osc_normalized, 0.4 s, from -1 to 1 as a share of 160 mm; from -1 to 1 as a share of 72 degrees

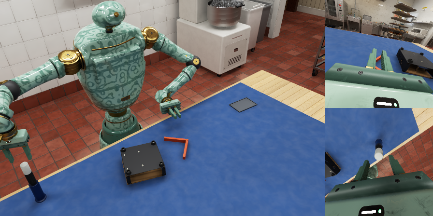R 422 -610 259, 0 0 -100, -42 -91 0, 56. L 470 134 127, 97 -25 1, -25 -97 0, 15. Base. Camera 1369 -570 1008, -67 46 -59, 59 81 -5

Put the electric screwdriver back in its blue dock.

done
